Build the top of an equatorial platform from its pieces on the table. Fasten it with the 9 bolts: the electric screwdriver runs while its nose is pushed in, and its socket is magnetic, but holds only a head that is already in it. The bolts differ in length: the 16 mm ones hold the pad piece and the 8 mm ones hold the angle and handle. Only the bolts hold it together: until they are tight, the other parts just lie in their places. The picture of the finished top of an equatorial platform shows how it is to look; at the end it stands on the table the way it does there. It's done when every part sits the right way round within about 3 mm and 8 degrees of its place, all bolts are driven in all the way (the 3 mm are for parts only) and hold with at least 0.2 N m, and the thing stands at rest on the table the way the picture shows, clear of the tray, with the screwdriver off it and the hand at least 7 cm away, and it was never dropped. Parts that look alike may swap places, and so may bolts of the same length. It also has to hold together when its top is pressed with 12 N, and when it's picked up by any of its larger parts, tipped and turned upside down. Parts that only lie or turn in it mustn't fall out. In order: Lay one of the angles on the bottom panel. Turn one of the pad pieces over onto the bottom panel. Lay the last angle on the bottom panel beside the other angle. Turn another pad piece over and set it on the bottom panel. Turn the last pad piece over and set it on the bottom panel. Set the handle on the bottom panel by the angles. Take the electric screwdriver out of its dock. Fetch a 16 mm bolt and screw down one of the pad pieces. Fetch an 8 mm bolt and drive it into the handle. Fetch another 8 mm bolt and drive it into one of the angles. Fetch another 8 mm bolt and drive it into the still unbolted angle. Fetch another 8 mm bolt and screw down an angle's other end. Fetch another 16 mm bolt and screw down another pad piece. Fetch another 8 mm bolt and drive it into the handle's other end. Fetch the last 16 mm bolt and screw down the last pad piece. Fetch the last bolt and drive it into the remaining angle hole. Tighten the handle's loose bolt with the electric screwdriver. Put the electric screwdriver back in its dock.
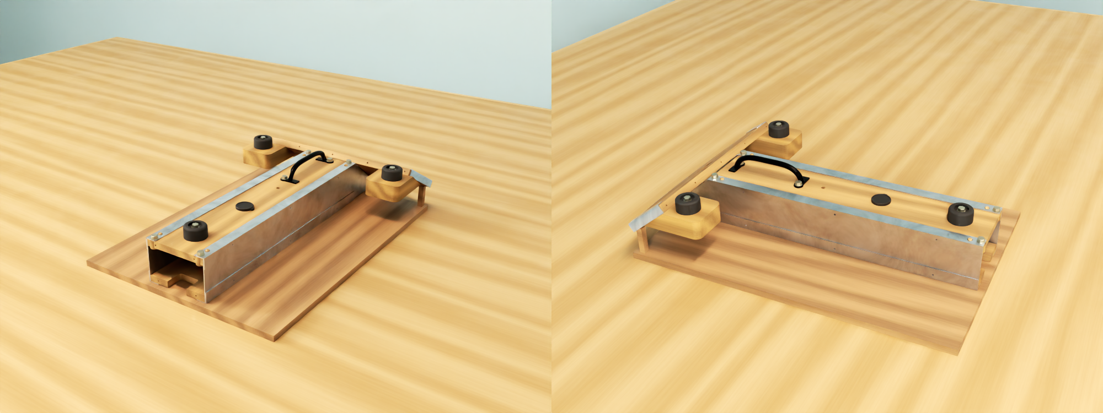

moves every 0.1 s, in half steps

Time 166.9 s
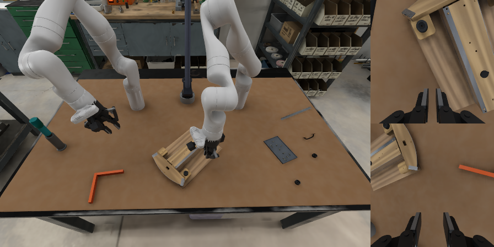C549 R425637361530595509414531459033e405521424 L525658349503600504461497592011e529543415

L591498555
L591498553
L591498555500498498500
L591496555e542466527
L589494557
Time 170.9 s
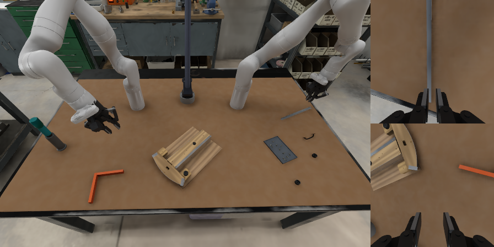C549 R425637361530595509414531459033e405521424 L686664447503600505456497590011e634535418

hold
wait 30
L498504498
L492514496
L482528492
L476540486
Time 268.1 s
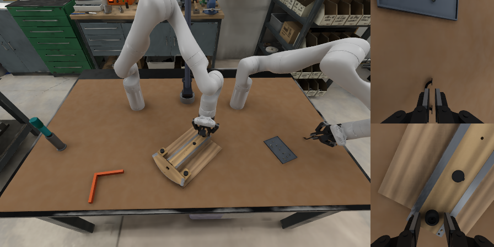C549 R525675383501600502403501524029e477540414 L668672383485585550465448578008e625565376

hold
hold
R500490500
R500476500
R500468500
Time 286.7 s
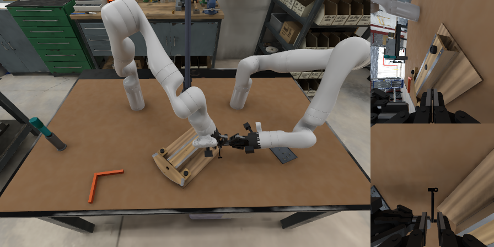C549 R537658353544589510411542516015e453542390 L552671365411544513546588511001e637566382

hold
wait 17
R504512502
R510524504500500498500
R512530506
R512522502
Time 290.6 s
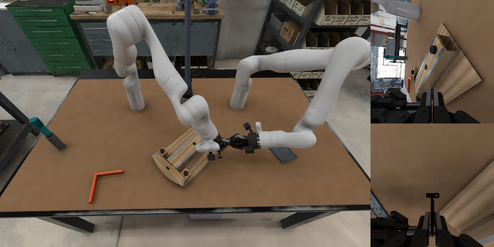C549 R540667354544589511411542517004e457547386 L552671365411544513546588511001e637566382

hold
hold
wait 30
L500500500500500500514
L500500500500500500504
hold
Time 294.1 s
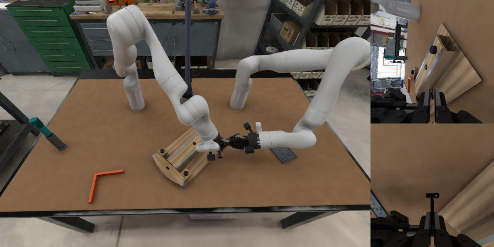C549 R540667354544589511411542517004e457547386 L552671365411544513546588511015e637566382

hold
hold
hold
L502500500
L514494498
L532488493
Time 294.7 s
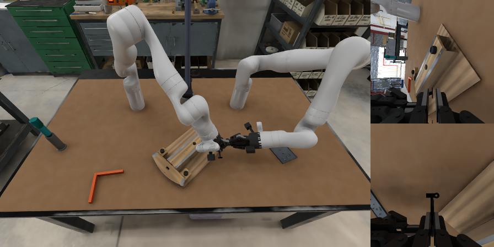C549 R540667354544589511411542517004e457547386 L554670364411544513546588511010e637566383

L552484491496502496500
R498500500500502500500 L566484495490506490503
R486498500500506504500 L580492497478510482500
R468496499502512510500 L588504501468516475500
R442496495504518516500 L590510501463520469500
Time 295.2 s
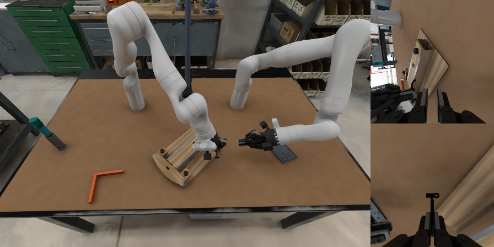C549 R536666354541591510410538523004e457545389 L574668363420559511558581491013e638556392

R420496493506526524500 L590510501463524467496
R406492492506532528500 L588512503465526467500
R402488492506534530500 L588514503467528465500
R398490490505536532500 L586512505469530464500
R400490490501536532500 L586510505469532464500
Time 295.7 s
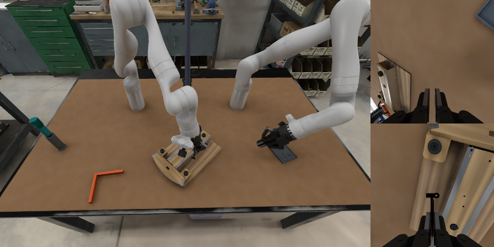C549 R510664351519598505415514551004e458538398 L598669362444583505572552453008e633543403

R406492493498534530500 L588510505473532462500
R414498493498530526500 L588510505475534462500
R436512493498522520500 L588510505477536462500
R458526497498514514500 L588512505481536460500
R478534500500508508500 L586512503483536460500
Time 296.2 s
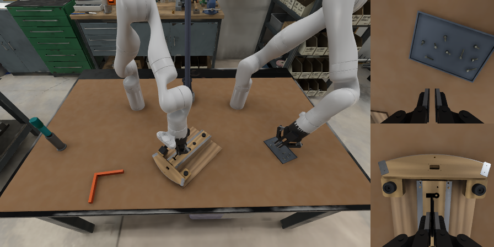C549 R492667350502600501427501568004e462537403 L620670362476597499563515424008e626534410

R492530500 L584512503485536462500
R500522500 L570520503489532468500
R500516502 L552528501494524474500
R500508500 L528534502498514484500
L510532502500506492500
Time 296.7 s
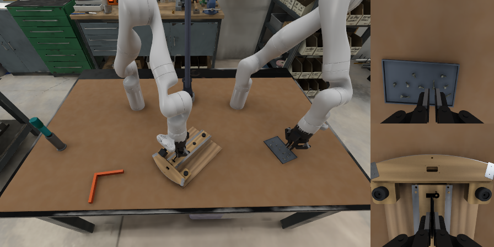C549 R492671350502600501427501568004e463539401 L633675362496600496546498411008e621533410

L500524500
L500516502
hold
L498504500
hold
hold
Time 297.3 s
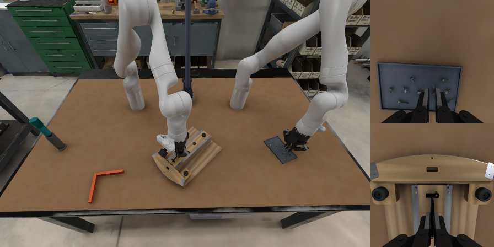C549 R492671350502600501427501569004e463539401 L633678362497600496546497411008e622535407

hold
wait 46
R500502500
R498506498498502496500
R498510498496502494500
R498508496
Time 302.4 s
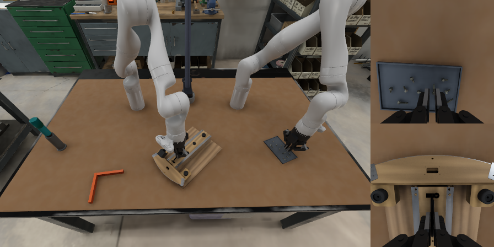C549 R492673350505600500428504569004e462539401 L633678362497600496546497411008e622535407

R500506498
hold
hold
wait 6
R498502502
hold
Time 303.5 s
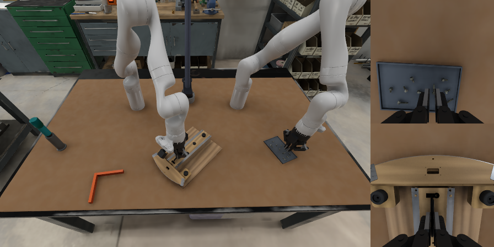C549 R492673350505600499428504569004e462539401 L633678362497600496546497411008e622535407

hold
hold
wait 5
R500500500500500500514
R500500500500500500508
hold
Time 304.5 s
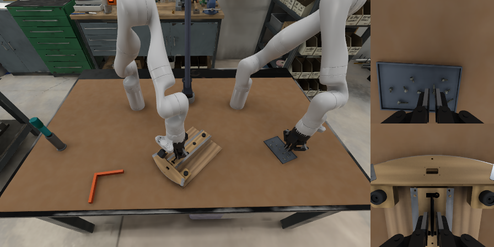C549 R492674350505600499428504569021e462539401 L633678362497600496546497411008e622535407

hold
hold
hold
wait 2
R500494500
R500480500
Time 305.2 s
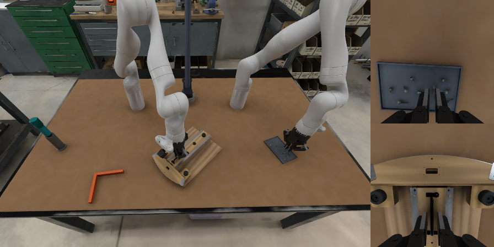C549 R491673350505600499428504569014e462539401 L633678362497600496546497411008e622535407

R500468500
R500468500
R500480500
R500490498
hold
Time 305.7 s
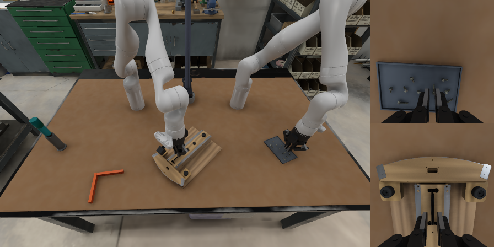C549 R491667350505600499428504569014e460536404 L633678362497600496546497411008e622535407

hold
hold
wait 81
R500488500
R496470502500502500500
R476456502500512500500
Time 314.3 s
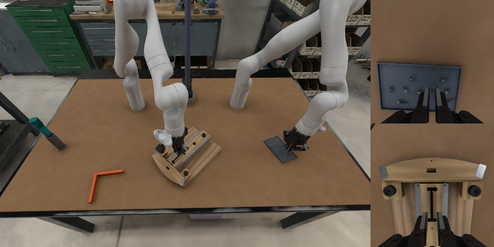C549 R491663350505600499429504570014e459535405 L633678362497600496546497411008e622535407

R442456507500526500540
R414462511502536500540
R404468514502540500540
R400472516502542500529
R398474514502544500500
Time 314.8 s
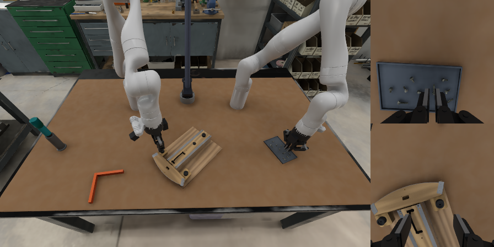C549 R467654353505600498457504590062e448527414 L633678362497600496546497411008e622535407

R398474512502542500500
R398476514502542500500
R398474514502544500500
R398474516502544502500
R398474514502542502500
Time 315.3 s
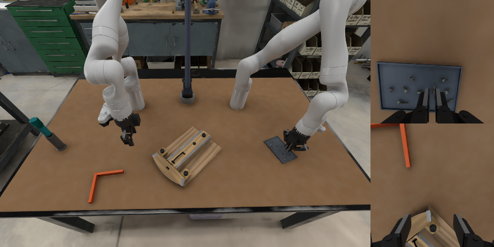C549 R440647357504600498496502600062e438521421 L633678362497600496546497411008e622535407

R398474514502542502500
R398474516502542500500
R400472516500542500500
R398474516502542502500
R398474514502544502500
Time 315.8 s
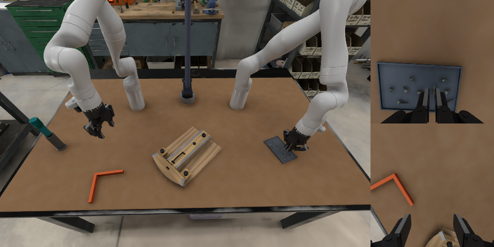C549 R413640361503600497535501594062e430519427 L633678362497600496546497411008e622535407

R398474514502544500500
R400472514502542500500
R400474514502542502500
R398474514502542502500
R398474516502544500500
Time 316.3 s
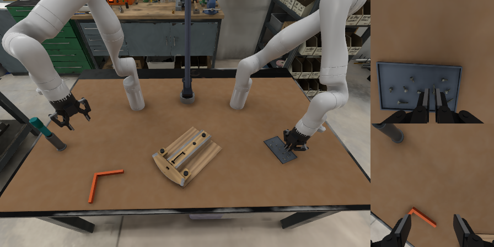C549 R386632366502600497569501573062e425519425 L633678362497600496546497411008e622535407

R398474514500544500500
R400476514500542502500
R398474514502542502500
R398474512502542500500
R398476512500544500500
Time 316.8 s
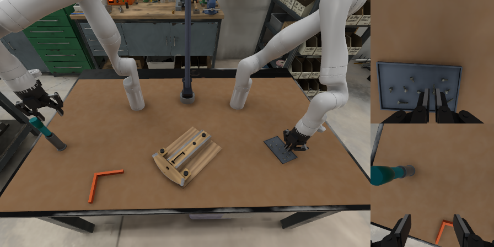C549 R359625369500600498592501540062e419522416 L633678362497600496546497411008e622535407

R400476514500544500500
R400476514500542500500
R406484513500538500500
R420500511500534502500
R448516507500522502500
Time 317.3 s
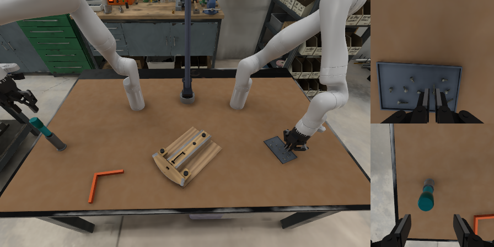C549 R335622373499600498600501506062e407528405 L633678362497600496546497411008e622535407

R476524502500510500500
R494524500
R500518500
R500510498
hold
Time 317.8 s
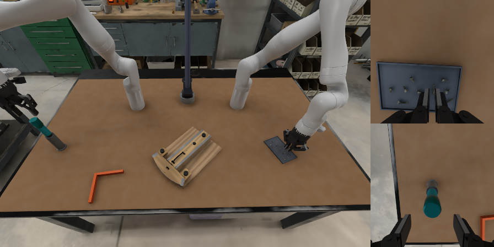C549 R334626373499600498600501504062e405530402 L633678362497600496546497411008e622535407

hold
hold
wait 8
R500506500
R500520500
R500534500
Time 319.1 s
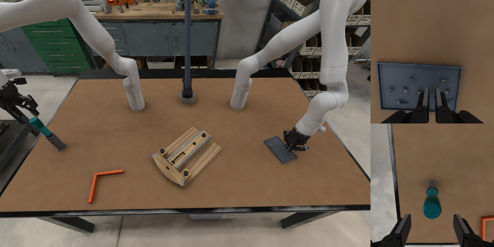C549 R334628373499600498600501504062e405530401 L633678362497600496546497411008e622535407

R500540500
R500540500
R500540500
R500534500
R500526500
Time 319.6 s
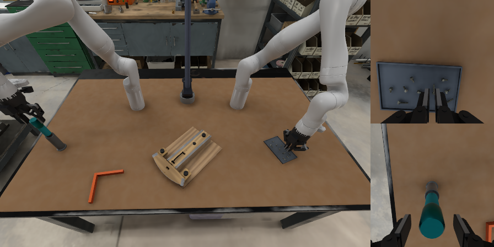C549 R334639373499600498600501504062e403533398 L633678362497600496546497411008e622535407

R500520500
R500514500
R500508500
hold
hold
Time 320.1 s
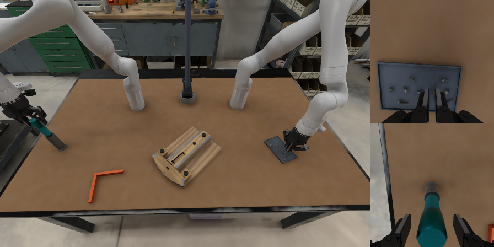C549 R334642373499600498600501504062e403533397 L633678362497600496546497411008e622535407

R500500500500500500460
R500500500500500500460
R500500500498500500460
R500500500498500500460
R500498500500500500461
hold
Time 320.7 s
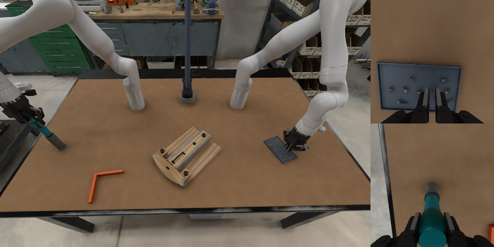C549 R334642373499600498600501504034e403533397 L633678362497600496546497411008e622535407

hold
hold
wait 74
L500510500
L500522498
L498526498
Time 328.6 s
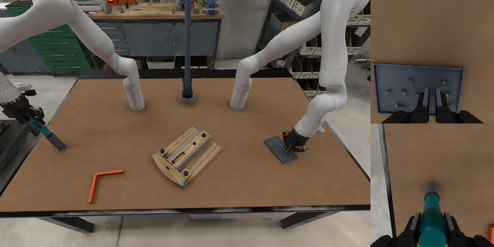C549 R334642373499600498600501504034e403533397 L633681362497600496546498411008e622536405

L500520496
L500516498
L500514500
L500508500
hold
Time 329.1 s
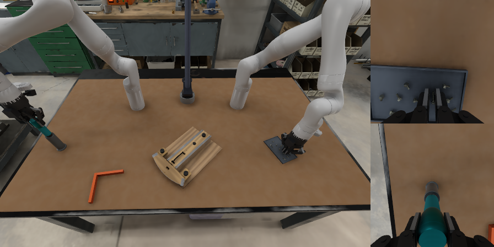C549 R334642373499600498600501504034e403533397 L633685361497600496546498411008e623538402

hold
L500500500
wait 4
L500504500
L500508500
L500506500
L500506500500500500495
hold
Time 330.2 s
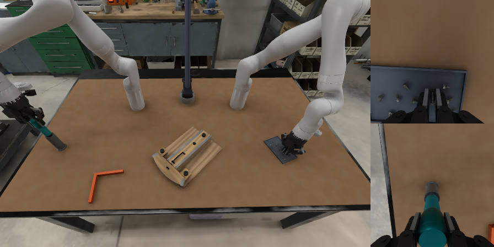C549 R334642373499600498600501504034e403533397 L633685361497600496546497411008e623539402

hold
hold
hold
hold
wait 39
R500484500 L498492500
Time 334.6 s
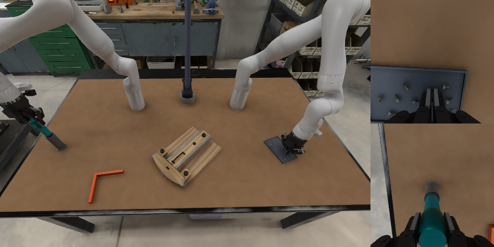C549 R334642373499600498600501504034e403533397 L633685361497600495546497411002e624539402

R500464500 L496474500e486484514
R498438500 L478460490500506506500
R498426500 L452460481502510514500
R500420498 L428474471506514520500
R500422500 L413490465506518524500
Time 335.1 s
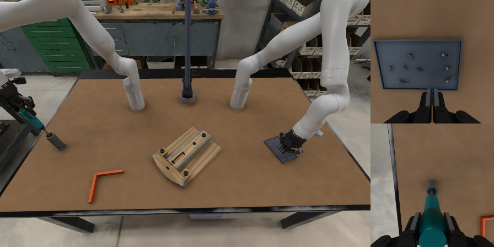C549 R334625373499600498600501504034e405530402 L622677356487599498539503408002e623536405

R502422498 L403502464504520526500
R502422500 L401504462502520528500
R520436496500498498500 L399504462502520528500
R542458489498494494500 L401502464502518528500
R564484483498490492500 L401502462502518528500
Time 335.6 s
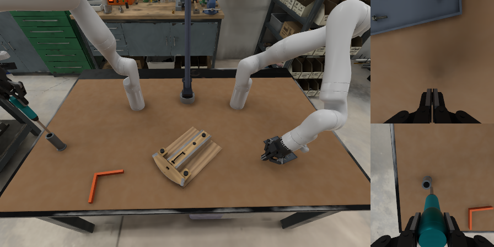C549 R340609371502600497600499507034e407527407 L596678346464593505519513403002e628545396

R572498483498490492500 L401502460500518528500e515550454
R576506483498490492500 L401502462498518530500
R576508483498490490500 L401502462496518530500
R576506483496492490500 L403504462496516528500
R574504483496492490500 L403502462496516528500
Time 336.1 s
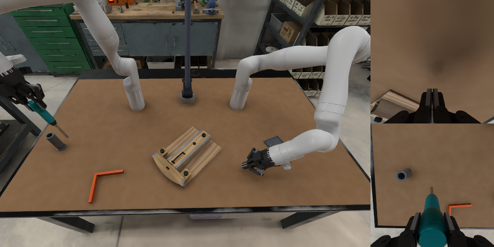C549 R360611366510599494598491515034e415523413 L569679336443581512499514401002e632560384

R576506483496490492500 L405502464496516530500
R576508483498490490500 L405502463496514530500
R576508483496490490500 L403502464494514528500
R574508483496490490500 L403500464492514528500
R576508483496490492500 L411502467494512526500
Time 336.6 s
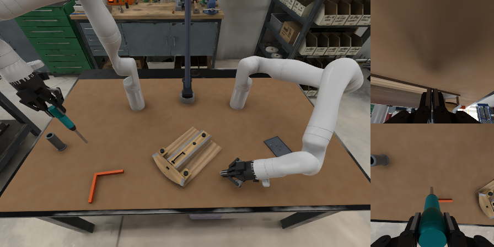C549 R380614362518598493596484525034e420521419 L543680326426565518482507402002e631579371

R574510483496490492500 L426502471494508524500
R576508483494490492500 L444500477494506520500
R576508483496490490500 L464500485496504514500
R578510483496492490500 L478500490498502508500
R576510483496492492500 L486500492
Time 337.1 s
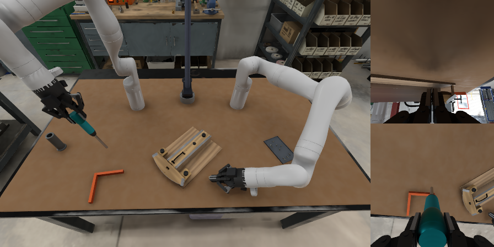C549 R400617357526596491592478533034e423519423 L532680321419555520477501403002e629592365

R576510481494490492500 L490500496498500502500
R576510481494490492500
R574510483494492492500
R576508485494492490500
R576510483494490490500
